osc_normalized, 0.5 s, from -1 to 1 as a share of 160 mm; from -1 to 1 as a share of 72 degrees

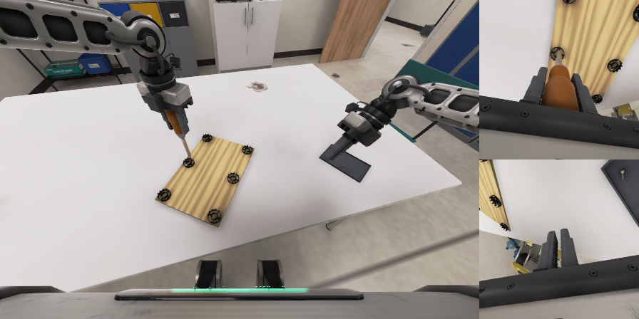R 419 -275 94, -25 52 -82, 12 -82 -56, 7. L 464 172 167, -1 0 -100, -40 -92 0, 37. Base. Head 0 52. Camera 115 0 464, 62 0 -79, 0 -100 0

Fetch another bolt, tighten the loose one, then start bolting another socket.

[0.045, -0.457, -0.116, -0.274, 0.229, -0.479, 0.84, 0.008, 0.016, -0.019, 0.000, 0.000, 0.000, 0.51, 0.000, 0.000, 0.000, 0.000, 0.000]
